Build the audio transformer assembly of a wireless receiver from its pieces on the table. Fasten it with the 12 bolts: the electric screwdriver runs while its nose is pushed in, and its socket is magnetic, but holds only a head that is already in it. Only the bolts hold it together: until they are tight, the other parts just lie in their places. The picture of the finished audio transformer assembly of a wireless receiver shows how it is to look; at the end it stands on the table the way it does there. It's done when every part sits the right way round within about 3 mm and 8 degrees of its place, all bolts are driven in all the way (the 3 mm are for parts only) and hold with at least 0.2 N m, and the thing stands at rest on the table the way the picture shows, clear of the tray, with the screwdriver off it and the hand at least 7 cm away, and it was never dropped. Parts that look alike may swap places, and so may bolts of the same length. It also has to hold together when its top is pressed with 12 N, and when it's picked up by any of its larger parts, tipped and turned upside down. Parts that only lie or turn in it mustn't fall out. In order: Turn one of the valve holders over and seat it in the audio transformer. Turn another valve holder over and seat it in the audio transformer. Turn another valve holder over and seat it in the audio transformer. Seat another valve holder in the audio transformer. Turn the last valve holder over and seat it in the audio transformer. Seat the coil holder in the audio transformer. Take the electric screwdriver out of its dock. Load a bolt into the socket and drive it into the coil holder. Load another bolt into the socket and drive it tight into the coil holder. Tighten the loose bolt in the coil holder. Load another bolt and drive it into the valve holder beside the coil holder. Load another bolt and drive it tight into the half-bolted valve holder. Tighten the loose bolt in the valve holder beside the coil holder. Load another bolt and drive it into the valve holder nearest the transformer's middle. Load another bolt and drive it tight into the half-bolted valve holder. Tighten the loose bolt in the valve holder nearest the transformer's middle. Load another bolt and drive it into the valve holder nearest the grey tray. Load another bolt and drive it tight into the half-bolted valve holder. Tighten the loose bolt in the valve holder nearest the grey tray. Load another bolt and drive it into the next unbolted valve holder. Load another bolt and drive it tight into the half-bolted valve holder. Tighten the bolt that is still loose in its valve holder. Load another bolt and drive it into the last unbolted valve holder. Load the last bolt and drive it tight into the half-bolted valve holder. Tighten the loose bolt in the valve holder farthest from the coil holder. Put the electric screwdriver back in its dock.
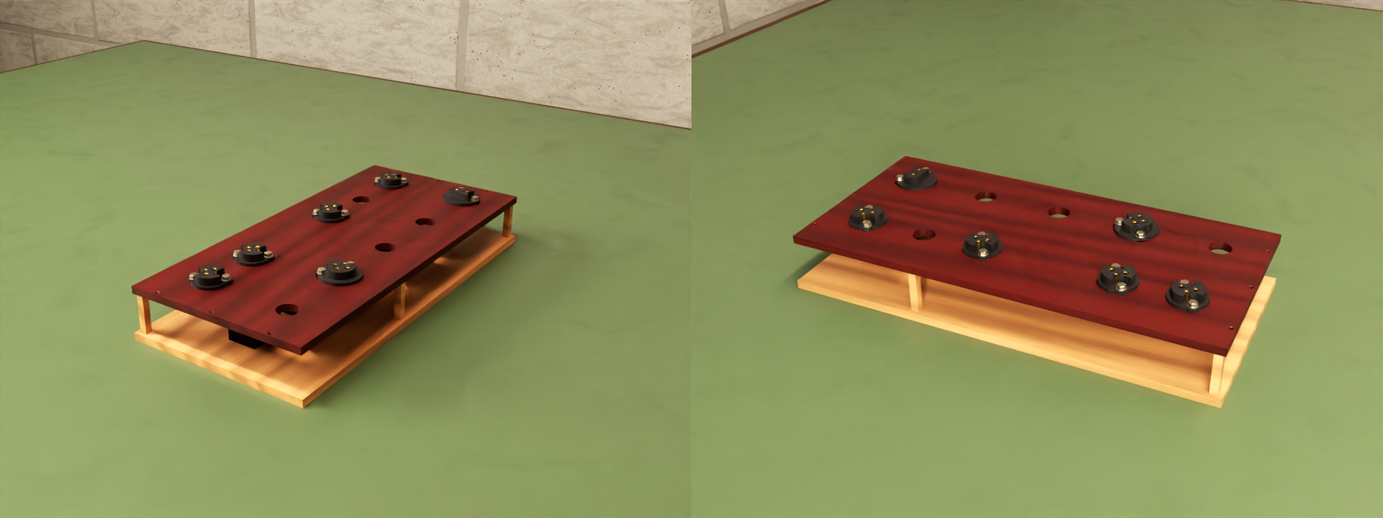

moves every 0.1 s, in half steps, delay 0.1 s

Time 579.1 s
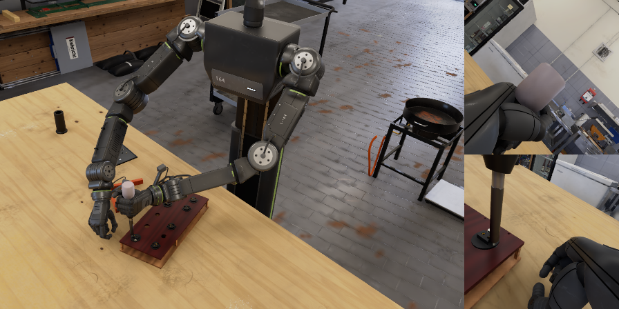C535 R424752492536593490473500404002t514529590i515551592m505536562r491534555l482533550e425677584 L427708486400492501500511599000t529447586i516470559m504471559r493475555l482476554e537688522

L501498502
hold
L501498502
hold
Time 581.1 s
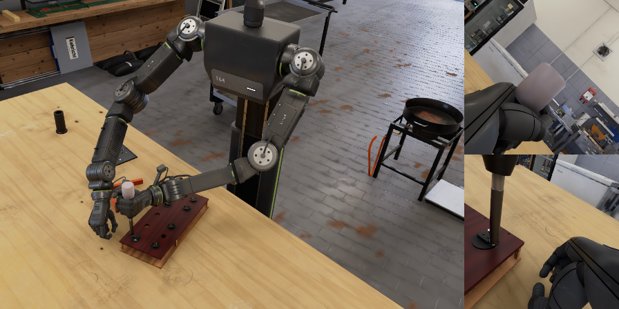C535 R424752492536593490473500404002t514529590i515551592m505536562r491534555l482533550e425677584 L427708486400492501500510599000t530447586i517470559m505471559r493475555l482476554e537688522

Lr499490488
hold
hold
Lr498490489
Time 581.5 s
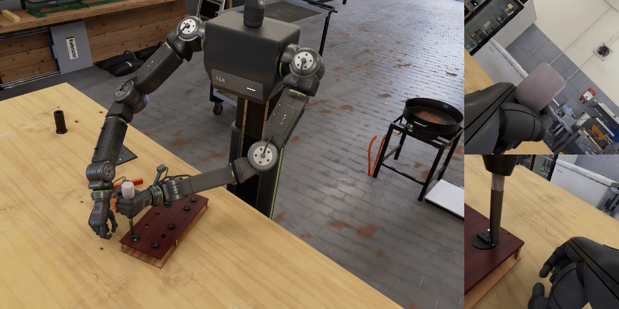C535 R424752492536593490473500404002t514529590i515551592m505536562r491534555l482533550e425677584 L427708486400492501500510599000t530447586i517470559m504471559r493475555l482476554e537688522

hold
L504494503
Lm500491490
L503498501
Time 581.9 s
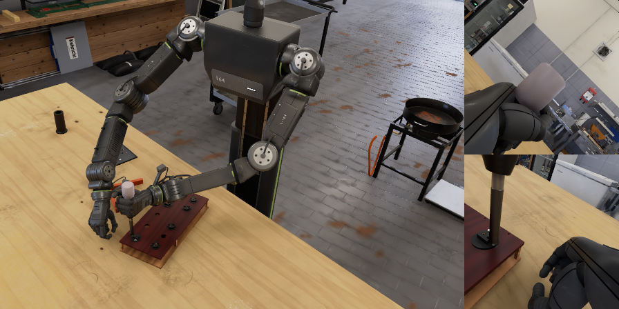C535 R424752492536593490473500404002t514529590i515551592m505536562r491534555l482533550e425677584 L427708486400492501500510599000t529447586i517470559m504471559r492475556l482476554e537688522

L503500501
L503502501i501490488
L503504501
L501504502r499491488
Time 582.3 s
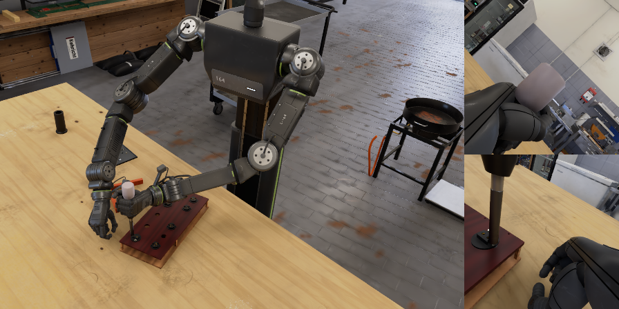C535 R424752492536593490473500404002t514529590i515551592m505536562r491534555l482533550e425677584 L427708486400492501500510599000t529447586i517470559m505471559r492474556l482476554e537688522

L501506502
hold
L502506499
hold
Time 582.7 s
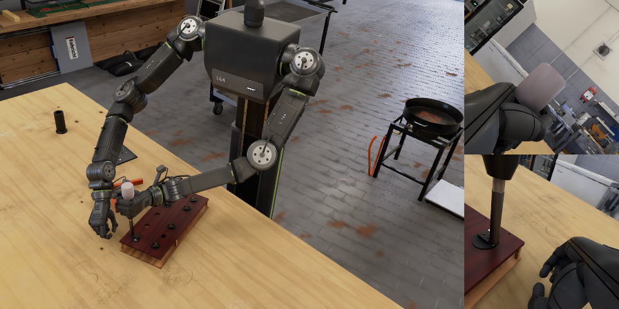C535 R424752492536593490473500404002t514529590i515551592m505536562r491534555l482533550e426677584 L427709486400493501500511599000t529447586i516470559m505471559r492475556l482476554e537688523

hold
hold
hold
Lr500490488
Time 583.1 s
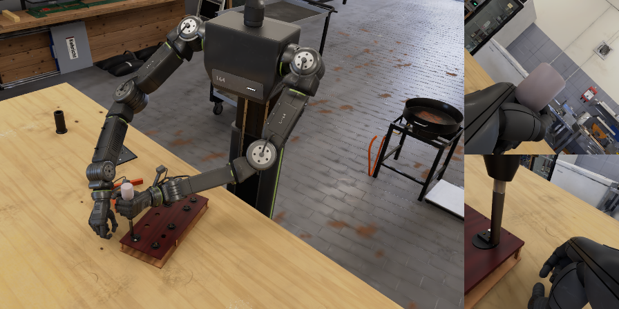C535 R424752492536593490473500404002t514529590i515551592m505536562r491534555l482533550e426677584 L427709486400493501500510599000t529447586i516470559m505471559r492475556l482476554e536688523

hold
hold
hold
L504502503
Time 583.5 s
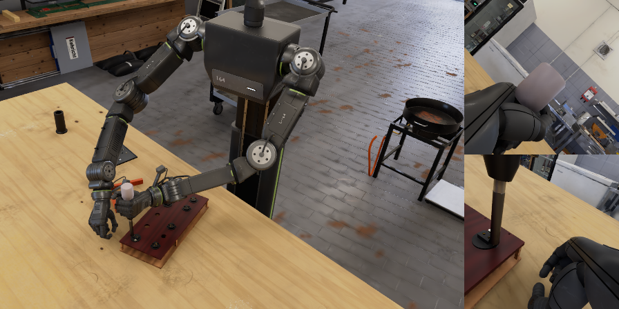C535 R424752492536593490473500404002t514529590i515551592m505536562r491534555l482533550e426677584 L427709486400493501500510599000t529447586i517470559m505471559r493475556l482476554e536688523

Ll499492484
Lr499491488
L504502503
hold
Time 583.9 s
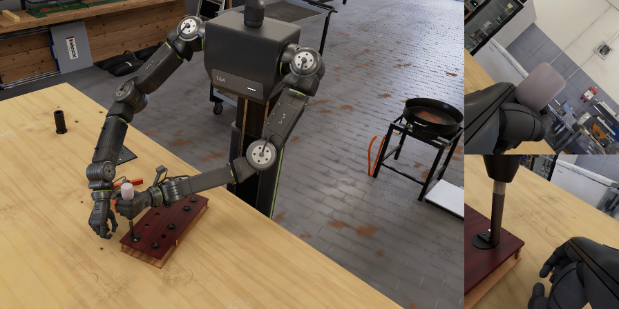C535 R424752492536593490473500404002t514529590i515551592m505536562r491534555l482533550e426677584 L427709486400493501500511599000t529447586i516470559m505471559r493475556l482476554e536688523

L504502503
Lr498491488
Li501491488
Ll500491484
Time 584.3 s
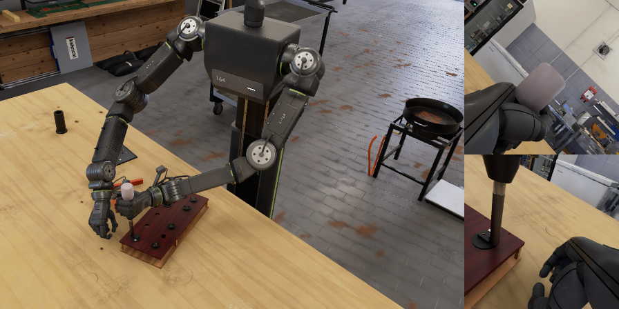C535 R424752492536593490473500404002t514529590i515551592m505536562r491534555l482533550e426677584 L427710486400494501500511599000t529447586i516470559m505471559r492475555l482476554e536688523

hold
Lm500492489
hold
Lr499490488
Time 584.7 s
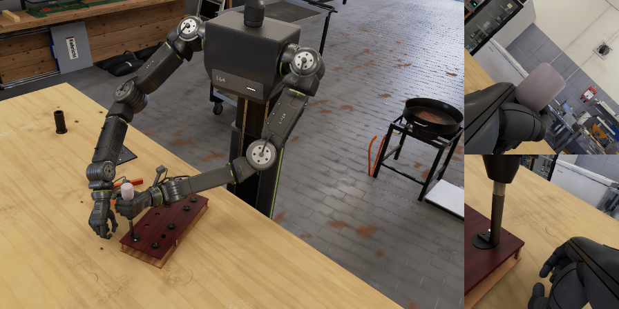C535 R424752492536593490473500404002t514529590i515551592m505536562r491534555l482533550e426677584 L427710486400494501500511599000t529447586i516470559m505471559r492475555l482476554e536688523

hold
hold
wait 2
L503502501
L503504501
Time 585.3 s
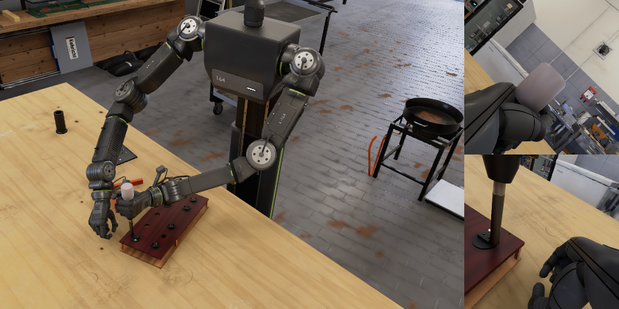C535 R424752492536593490473500404002t514529590i515551592m505536562r491534555l482533550e426677584 L427710486400494501500511599000t529447586i516470559m505471559r492475555l482476554e536688523

L504506503r500490488
L504508503
hold
Li502491488
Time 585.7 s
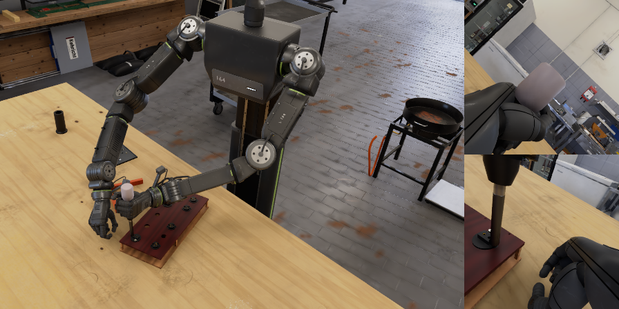C535 R424752492536593490473500404002t514529590i515551592m505536562r491534555l482533550e426677584 L427710486400494501500511599000t529447586i516470559m505471559r493475555l482476554e536688523

hold
hold
Lr499491488
hold
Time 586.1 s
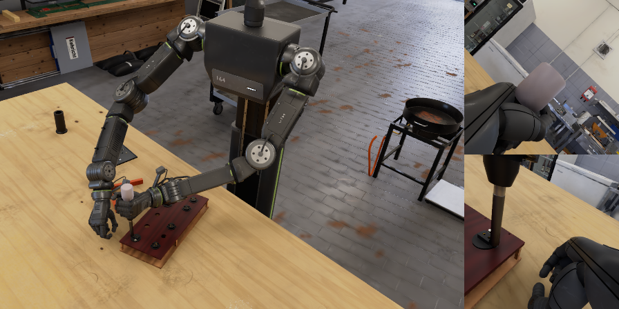C535 R424752492536593490473500404002t514529590i515551592m505536562r491534555l482533550e426677584 L426710486400494501500511599000t530447586i517470559m505471559r493475555l482476554e535688523

Lm500491490
Lr498490488
Li501491488
Ll500491484
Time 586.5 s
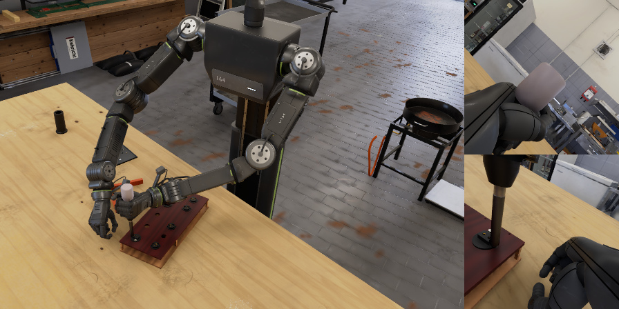C535 R424752492536593490473500404002t514529590i515551592m505536562r491534555l482533550e426677584 L426710486400494501500511599000t530447586i517470559m505471559r492475555l482476554e535688523

hold
hold
hold
hold
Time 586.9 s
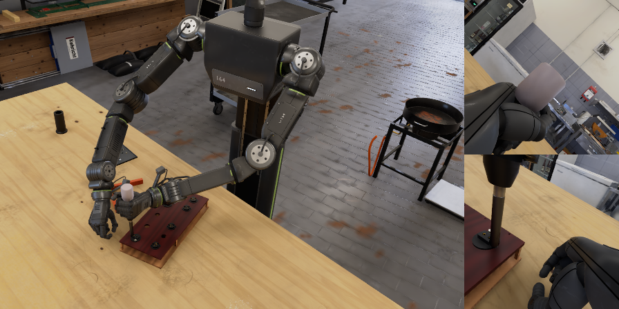C535 R424752492536593490473500404002t514529590i515551592m505536562r491534555l482533550e426677584 L426710486400494501500511599000t529447586i517470559m505471559r492474556l482476554e535688523

hold
Lm499492489
hold
hold
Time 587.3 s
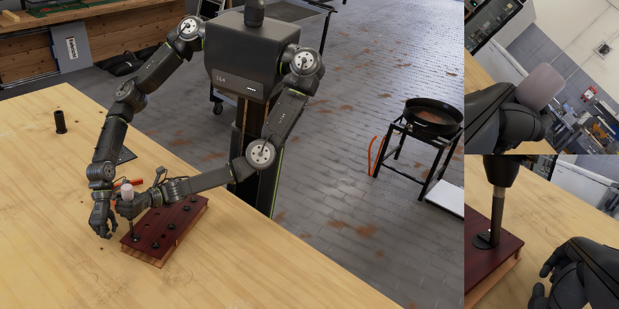C535 R424752492536593490473500404002t514529590i515551592m505536562r491534555l482533550e426677584 L426710486400494501500511599000t529447586i517470559m504471559r492475556l482475554e535688523

Li501491487
hold
Lr499491488
L505502502
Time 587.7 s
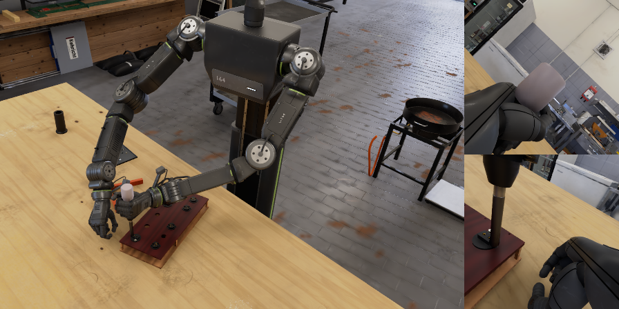C535 R424752492536593490473500404002t514529590i515551592m505536562r491534555l482533550e426677584 L426710486400494501500511599000t529447586i517470559m504471559r492475556l482475554e535688523

L507498501
L507496501m500492489
L506494499l499492484
L506494499502496504500
